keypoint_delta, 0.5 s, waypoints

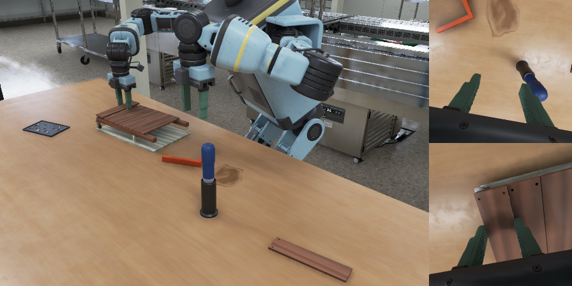R -358 546 1457, 1 100 1, 78 0 -63, 42. L -52 367 935, 0 100 0, 63 0 -78, 60. Base. Camera 619, 0 44 90, 100 0 0

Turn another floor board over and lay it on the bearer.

R500503500506500495494500505 B500500500
